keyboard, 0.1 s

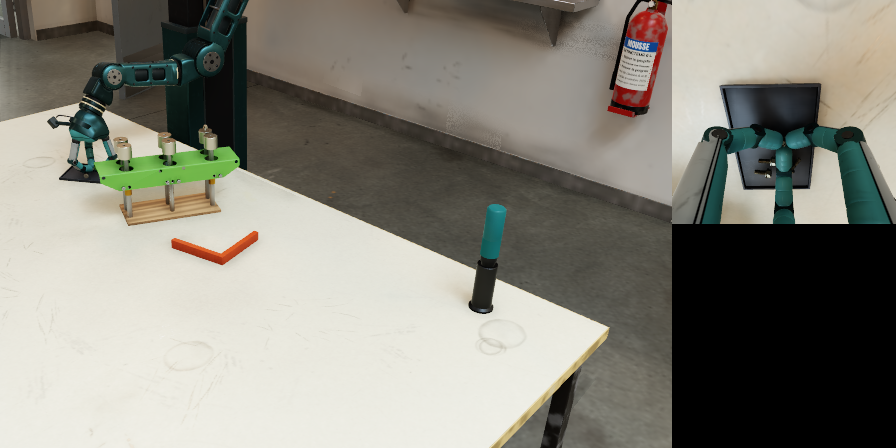R -572 807 1777, -1 100 0, 60 0 80, 5, tips 0 -11 137, 10 6 137, -10 5 137. Base. Camera 1572, 2 46 89, 100 -5 0

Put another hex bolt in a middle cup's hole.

> x5
